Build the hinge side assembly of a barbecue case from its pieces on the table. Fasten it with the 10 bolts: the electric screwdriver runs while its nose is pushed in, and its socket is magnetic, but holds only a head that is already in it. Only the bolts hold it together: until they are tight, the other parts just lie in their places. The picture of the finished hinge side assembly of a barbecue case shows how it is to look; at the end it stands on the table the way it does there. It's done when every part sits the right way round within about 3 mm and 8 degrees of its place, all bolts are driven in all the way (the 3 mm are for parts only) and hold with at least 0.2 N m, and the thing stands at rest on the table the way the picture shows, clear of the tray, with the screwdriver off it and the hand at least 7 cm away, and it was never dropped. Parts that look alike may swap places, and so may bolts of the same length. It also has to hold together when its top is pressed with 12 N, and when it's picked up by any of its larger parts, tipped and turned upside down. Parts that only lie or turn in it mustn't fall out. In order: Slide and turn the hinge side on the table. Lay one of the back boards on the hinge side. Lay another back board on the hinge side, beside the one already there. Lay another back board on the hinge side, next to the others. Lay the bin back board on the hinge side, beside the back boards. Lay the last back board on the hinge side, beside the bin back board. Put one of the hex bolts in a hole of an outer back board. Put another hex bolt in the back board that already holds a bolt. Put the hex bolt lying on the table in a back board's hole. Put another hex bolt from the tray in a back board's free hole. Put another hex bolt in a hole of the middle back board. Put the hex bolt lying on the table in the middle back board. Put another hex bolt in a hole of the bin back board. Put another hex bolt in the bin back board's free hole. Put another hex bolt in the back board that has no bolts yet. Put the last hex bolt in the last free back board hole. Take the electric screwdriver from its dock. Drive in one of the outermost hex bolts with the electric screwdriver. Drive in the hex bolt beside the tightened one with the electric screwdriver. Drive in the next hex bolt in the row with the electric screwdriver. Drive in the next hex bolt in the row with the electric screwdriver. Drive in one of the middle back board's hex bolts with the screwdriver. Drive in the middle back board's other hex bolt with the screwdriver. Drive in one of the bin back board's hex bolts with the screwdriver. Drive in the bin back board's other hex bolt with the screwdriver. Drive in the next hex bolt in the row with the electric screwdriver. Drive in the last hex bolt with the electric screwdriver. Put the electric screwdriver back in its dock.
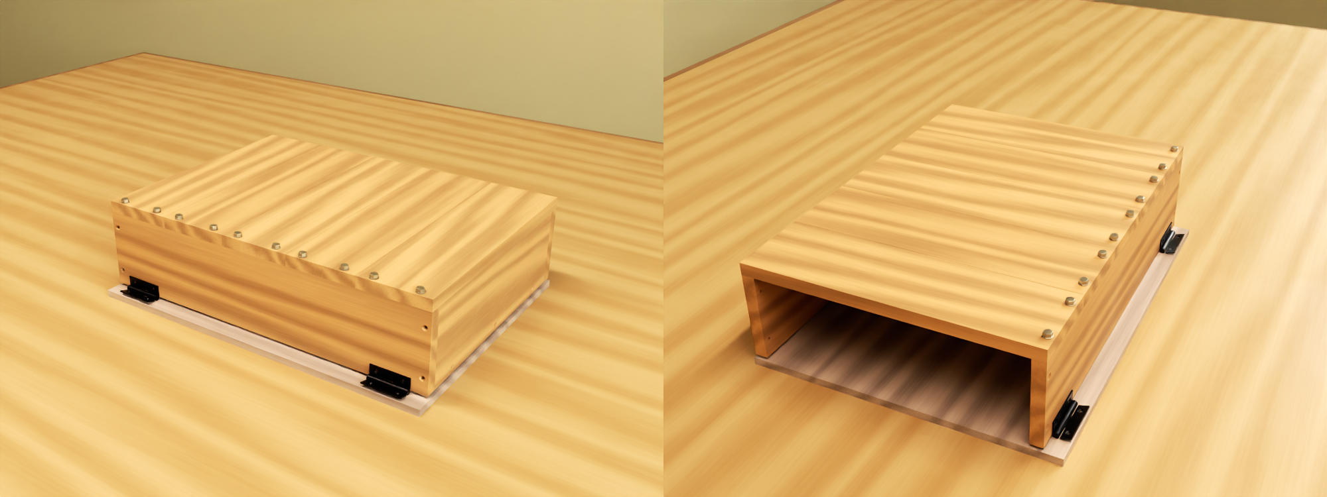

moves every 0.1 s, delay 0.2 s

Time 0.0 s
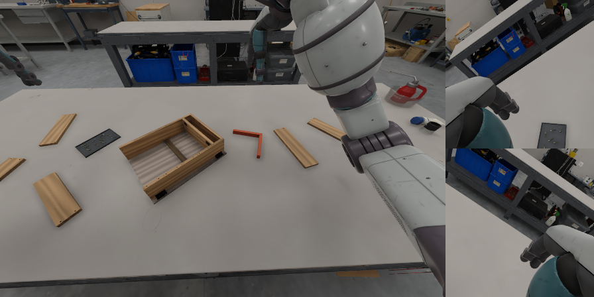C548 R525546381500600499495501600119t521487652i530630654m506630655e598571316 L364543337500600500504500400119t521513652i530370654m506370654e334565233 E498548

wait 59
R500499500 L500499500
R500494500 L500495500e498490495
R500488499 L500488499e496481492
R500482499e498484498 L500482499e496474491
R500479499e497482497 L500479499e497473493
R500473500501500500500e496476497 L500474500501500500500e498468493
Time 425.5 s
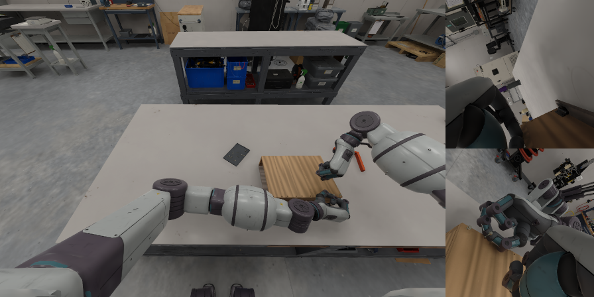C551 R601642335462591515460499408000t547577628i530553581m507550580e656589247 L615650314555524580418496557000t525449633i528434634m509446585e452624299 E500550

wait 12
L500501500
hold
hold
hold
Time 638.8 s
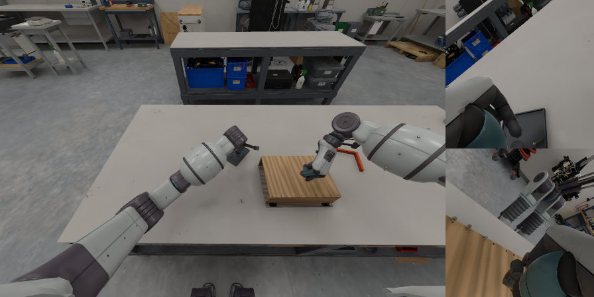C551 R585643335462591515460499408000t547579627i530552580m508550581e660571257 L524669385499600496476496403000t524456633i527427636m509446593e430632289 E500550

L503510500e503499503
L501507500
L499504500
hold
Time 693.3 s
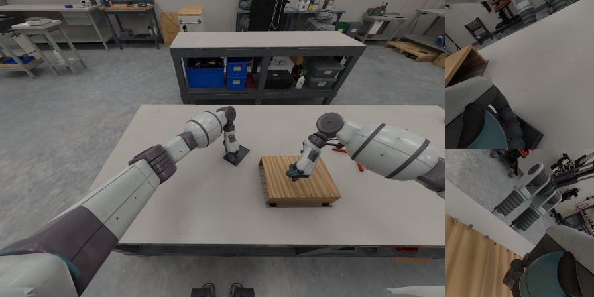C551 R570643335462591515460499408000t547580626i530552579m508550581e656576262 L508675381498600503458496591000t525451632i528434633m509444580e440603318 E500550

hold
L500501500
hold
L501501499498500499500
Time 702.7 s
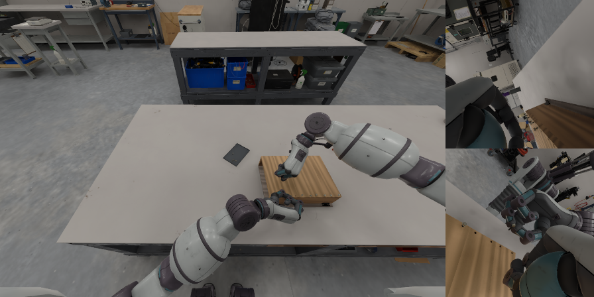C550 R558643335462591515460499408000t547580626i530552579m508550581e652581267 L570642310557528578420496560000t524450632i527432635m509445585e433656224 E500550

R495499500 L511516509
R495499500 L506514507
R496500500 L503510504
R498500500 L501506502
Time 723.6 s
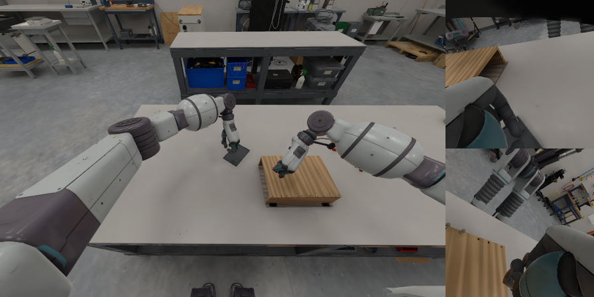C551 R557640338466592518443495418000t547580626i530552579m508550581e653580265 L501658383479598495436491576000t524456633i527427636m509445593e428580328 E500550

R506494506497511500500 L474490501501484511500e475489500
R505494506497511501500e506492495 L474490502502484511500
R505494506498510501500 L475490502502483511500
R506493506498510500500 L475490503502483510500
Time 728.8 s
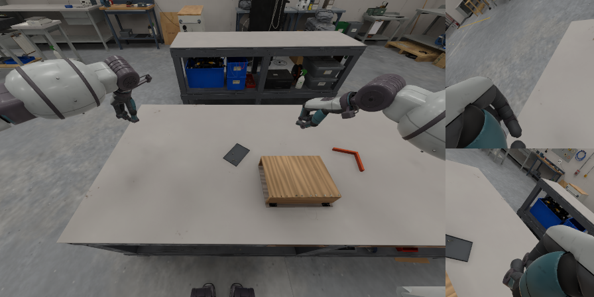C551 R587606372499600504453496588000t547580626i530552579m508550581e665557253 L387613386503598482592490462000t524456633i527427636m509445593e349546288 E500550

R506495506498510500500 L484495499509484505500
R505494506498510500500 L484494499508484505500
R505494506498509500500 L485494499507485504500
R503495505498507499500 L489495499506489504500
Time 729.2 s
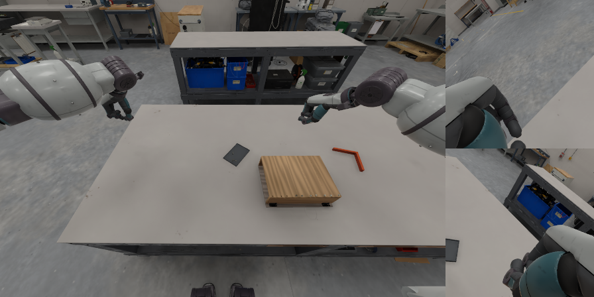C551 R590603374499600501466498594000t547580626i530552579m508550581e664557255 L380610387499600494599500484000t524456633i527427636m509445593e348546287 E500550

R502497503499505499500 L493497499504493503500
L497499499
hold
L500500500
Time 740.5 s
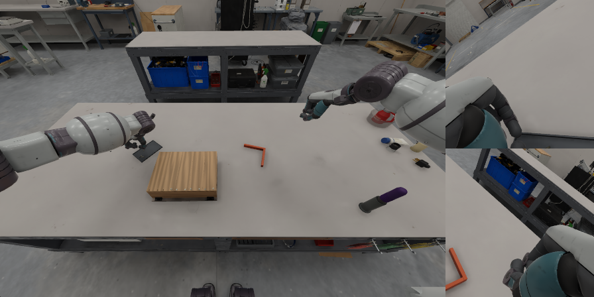C550 R591602376500600500473500596000t547580626i530552579m508550581e663557257 L375665389495600500600505495000t524456633i527427636m509445593e357569292 E500550

L506517510
L504515507501501503500
L501513502
L500508500
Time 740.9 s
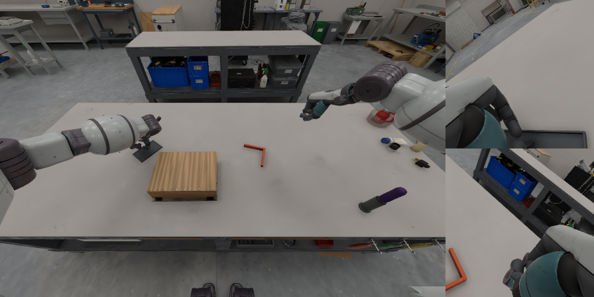C551 R591602376500600500473500596000t547580626i530552579m508550581e663557256 L377672392490599500599510493000t524456633i527427636m509445593e363573297 E500550

L500504500
hold
hold
L501500501
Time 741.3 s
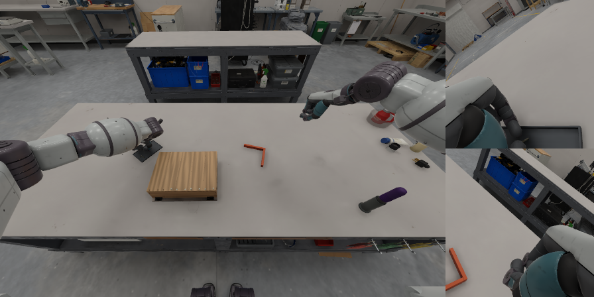C550 R591602376500600500473500596000t547580626i530552579m508550581e663557257 L377674393489599501599511493000t524456633i527427636m509445593e364574297 E500550

hold
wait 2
L500502500
L500503501
L500504501
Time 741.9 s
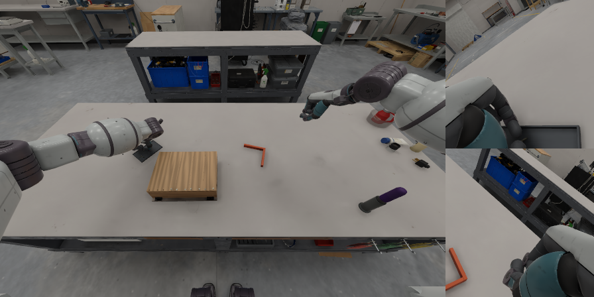C551 R591602376500600500473500596000t547580626i530552579m508550581e663557257 L377674393489599501599511493000t524456633i527427636m509445593e364574297 E500550

L500504500
L500504500
L499500500t500501500
L499499500i500500499
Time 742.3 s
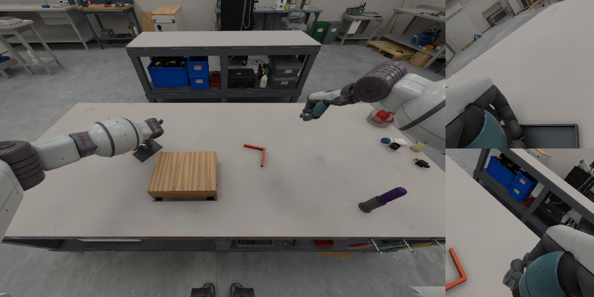C551 R591602376500600500473500596000t547580626i530552579m508550581e663557257 L377675393489599501599511493000t524455633i527427636m509445593e364575297 E500550

hold
hold
hold
hold
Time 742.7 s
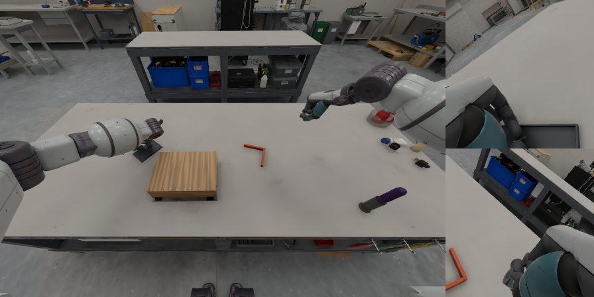C551 R591602376500600500473500596000t547580626i530552579m508550581e663557256 L377675393489599501599511493000t524456633i527427635m509445593e364575297 E500550

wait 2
L500501500
L500502500t500498500i500502500
Li500501500m500500499
Lt501496499i501503499m500501496
Lt501496499i501503499
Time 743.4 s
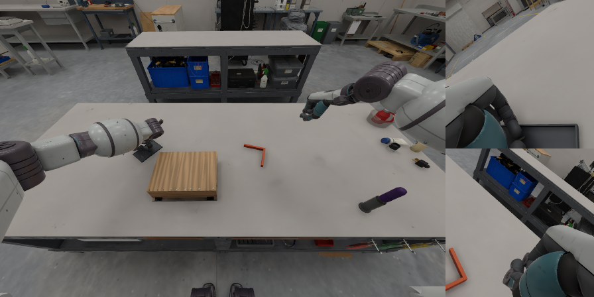C550 R591602376500600500473500596000t547580626i530552579m508550581e663557257 L377675393489599501599511493000t524455633i527429635m509445593e364575297 E500550

Lt500498499m500501496
L500501500t500498499i500502499m500500496
Lt500498500i500502500m500500496
Lm500500496
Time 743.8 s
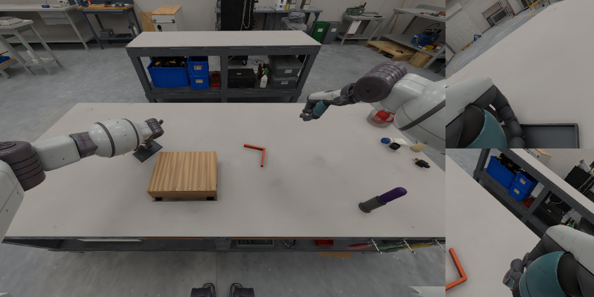C551 R591602376500600500473500596000t547580626i530552579m508550581e663557257 L377676393489599501599511493000t525452631i528431634m509446588e364575297 E500550

L500501500m500500496
Lt500498500i500502500m500500496
Li500502499m500500496
hold
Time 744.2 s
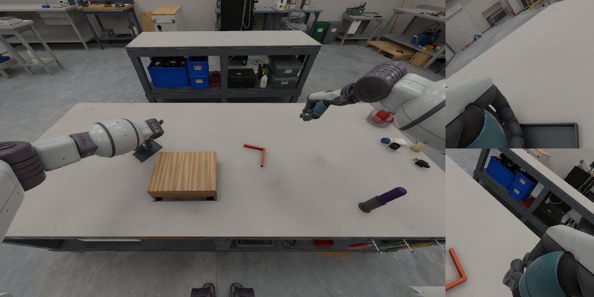C550 R591602376500600500473500596000t547580626i530552579m508550581e663557257 L377676393489599501599511493000t525450632i528433634m509446583e364575297 E500550

Li500502499m500499497
hold
L499501500m500498498
hold
hold
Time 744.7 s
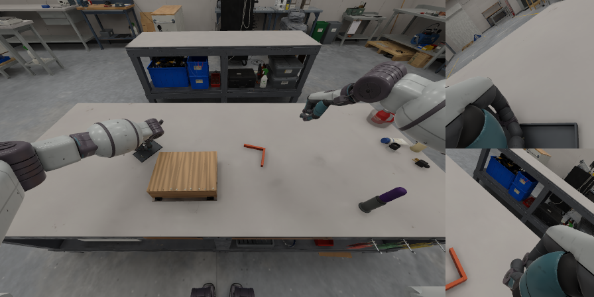C550 R591602376500600500473500596000t547580626i530552579m508550581e663557257 L377676393489599501599511493000t525450632i528433634m509444578e364575297 E500550

Lt500498499
hold
Le507566467
Lt500498500
L496501496t500499500i500501500m500500501
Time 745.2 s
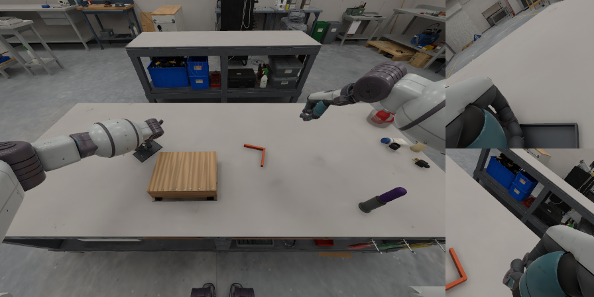C551 R591602376500600500473500596000t547580626i530552579m508550581e663557257 L378675394490599501599510493000t525450632i528433634m509444578e365578296 E500550

L492497496m500501502
L498493500497500501500m500501503
L500490502493500501500m500501503
L501488503488500502500m500500503
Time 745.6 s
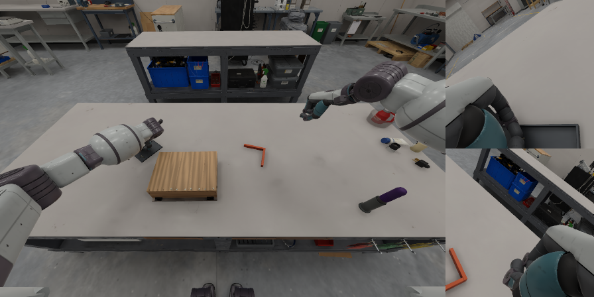C550 R591602376500600500473500596000t547580626i530552579m508550581e664557257 L377674393490599499599510493000t524450632i528433635m509445580e367591290 E500550

L501488504484500502500
L500489503484500501500m500500502
L500491502487500501500
L500495501492500501500m500501502
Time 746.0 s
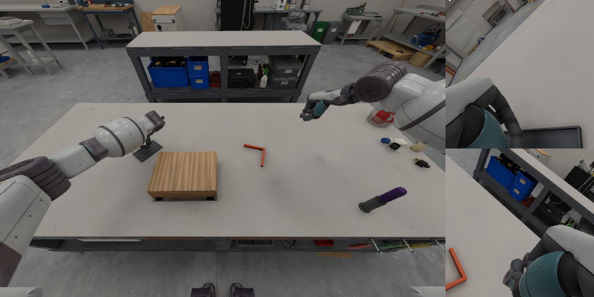C551 R591602376500600500473500596000t547580626i530552579m508550581e663557256 L377669393488597480599510491000t524450632i528433635m509445583e372589297 E500550

hold
hold
hold
hold
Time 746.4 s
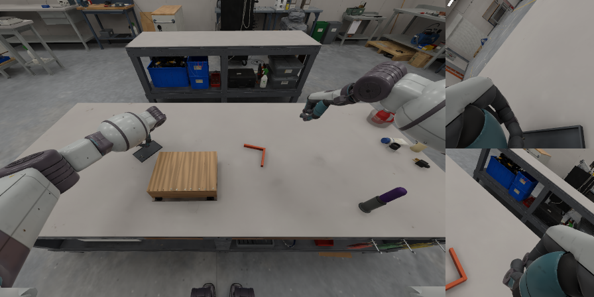C551 R591602376500600500473500596000t547580626i530552579m508550581e663557257 L377668393487596473599511490000t524450632i528433635m509446585e375588300 E500550

L500500500
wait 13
Le502508497
Le505517493
Le508522491
Le509522492
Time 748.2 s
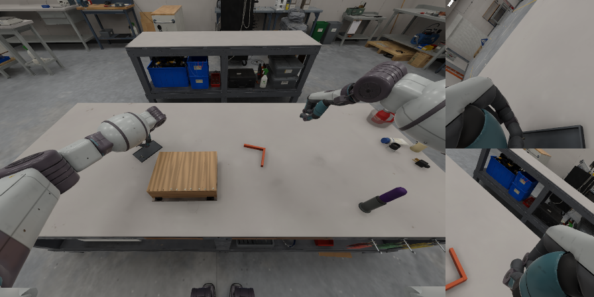C551 R591602376500600500473500596000t547580626i530552579m508550581e663557257 L377668393487596473599511491000t524450632i528433635m509446585e375591298 E500550

Le510522492
Le511523492
Le513522492
Le514521493
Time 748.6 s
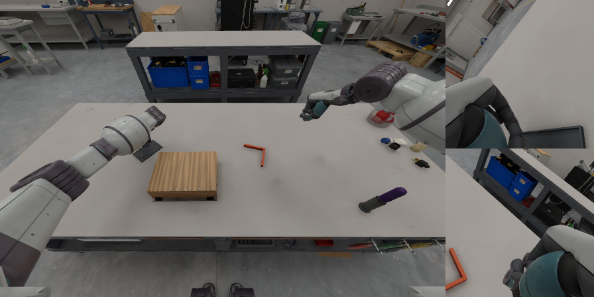C551 R591602376500600500473500596000t547580626i530552579m508550581e663557257 L377668393488596473599510491000t524450632i528433635m509446585e380600295 E500550

Le512517495
hold
hold
hold
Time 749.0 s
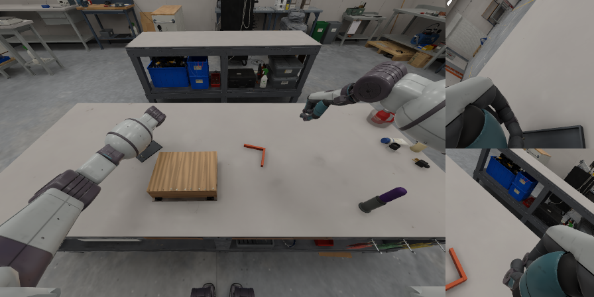C551 R591602376500600500473500596000t547580626i530552579m508550581e663557257 L377668393488596473599510491000t524450632i528433635m509446585e384607293 E500550

hold
hold
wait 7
R498501500500499500500 L499500498499501499500
R495501499500498500500 L498499496498503497500
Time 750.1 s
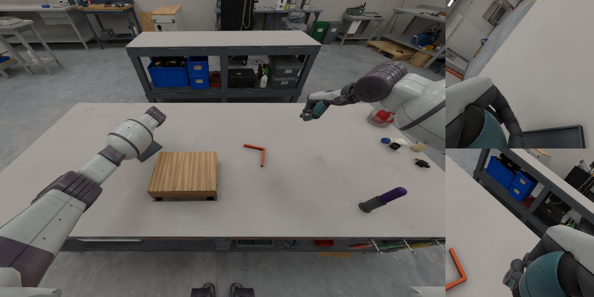C551 R591602376500600500473500596000t547580626i530552579m508550581e663557257 L377668393487596473599511490000t524450632i528433635m509446585e384606293 E500550

R489502498501496500500 L495498492496506494500
R483503496502494500500 L492497487493508491500
R479505495502492500500 L489497483491510490500
R478505495502491500500 L490496482491512489500
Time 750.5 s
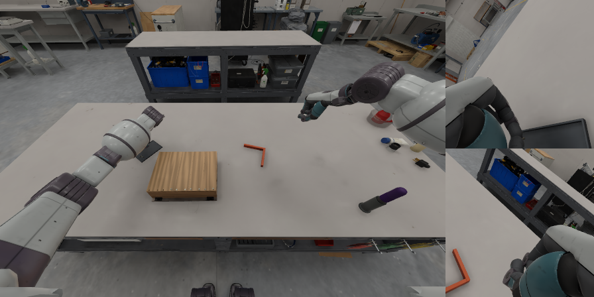C551 R587603375500600501468499595000t547580626i530552579m508550581e663558257 L375667390492595469598503483000t524450632i528433635m509446585e379606290 E500550

R478505496502491500500 L491497482491513488500
R477505496502491500500 L493497484491513487500
R478506496502491500500 L494497485491512487500
R478506495502491500500 L495497485491513488500
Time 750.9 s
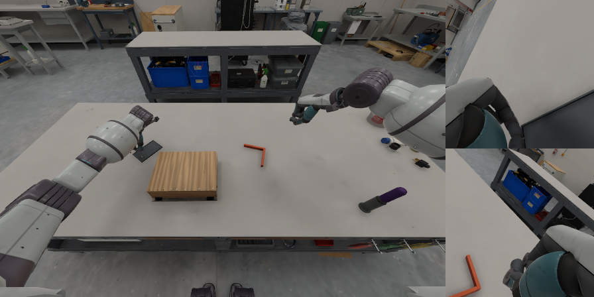C550 R578605373500600504457496590000t547580626i530552579m508550581e662561259 L372666382500591458593484466000t524450632i528433635m509446585e371604284 E500550

R478506495502491500500 L495498485492513488500
R477505495502490500500 L495497486493513488500
R478505495501491500500 L497497486493514487500
R478505495501491500500 L497497486494514487500i500500501
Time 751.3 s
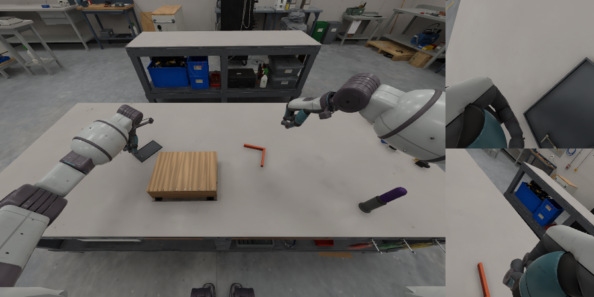C551 R569607371499600507445494583000t547580626i530552579m508550581e660563262 L370665375506584447581465453000t524450632i528433635m509446585e365602279 E500550

R478506495502491500500e496504507 L498498486494514488500
R477506496502491500500 L498498485494514488500
R477505496502491500500 L499497486495515488500t500499500i500501499
R477506495502491501500 L498497486496515487500i500502499
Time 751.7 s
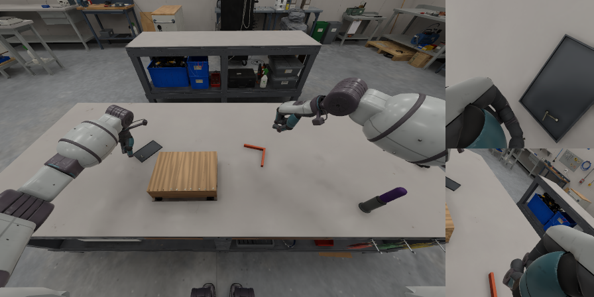C551 R560609370499600509435492576000t547580626i530552579m508550581e658566265 L370663369507578438562448442000t524449632i528433636m509446585e361600275 E500550

R477506495502491501500 L499497486497514487500
R478505496502491500500 L499497486497514488500
R478505496502490500500 L500496486497515488500
R478505496502490500500 L500496487498515488500e490493490
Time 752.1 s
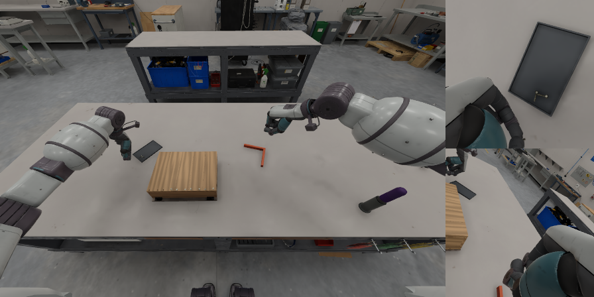C550 R549612368497599512425490565000t547580626i530552579m508550581e655569269 L369662363506573432536435433000t524450633i528433635m509446585e357598270 E500550

R478506495502491500500 L501497486498515487500
R477506495502491500500 L501496486499515488500
R478506495502491500500 L502496486499515488500
R478505496502491500500 L502496486500515488500
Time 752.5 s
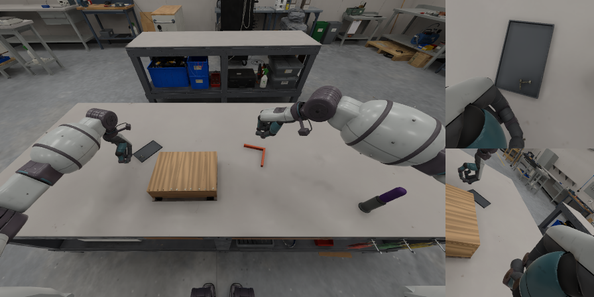C551 R541614366495599514418488555000t547580626i530552579m508550581e652573272 L370660358503571430512430429000t524450633i528433635m509446585e353596265 E500550

R478506496501491500500 L502496486500515487500
R477506495501491500500e491505512 L502496487501515487500
R477505495502491500500 L503497487502515488500
R478505495502491500500 L503496487503515488500
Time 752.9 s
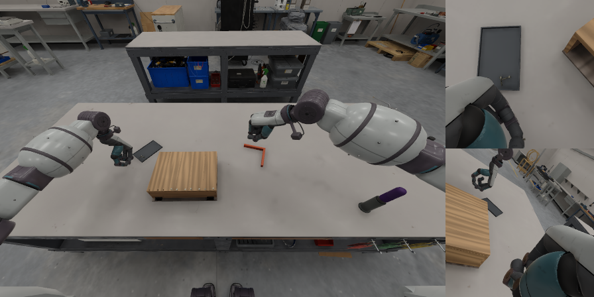C551 R532616364494599516411487544000t547580626i530552579m508550581e648576277 L371659352500572430484431429000t524450633i528433635m509446585e350595261 E500550

R477506495502491500500 L504496486503515488500
R478505495502491500500 L504496486503515488500
R477505496502491500500 L504495487504514488500t500498499
R478506496502491500500 L504496487505514488500
